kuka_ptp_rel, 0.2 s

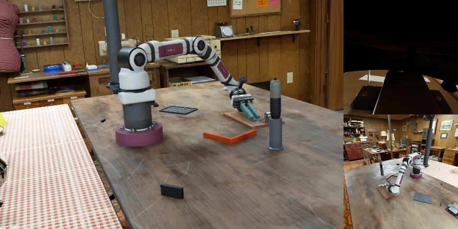R joints -23 81 59 -93 111 -72, 447 -34 27, -7 -94 -34, 100 -7 -2, 14. Camera -315 -1402 450, 29 92 -25, 95 -32 -7

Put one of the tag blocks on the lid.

PTP_REL {A1 -0.48, A2 -1.33, A3 0.66, A4 0.41, A5 0.66, A6 -0.61}
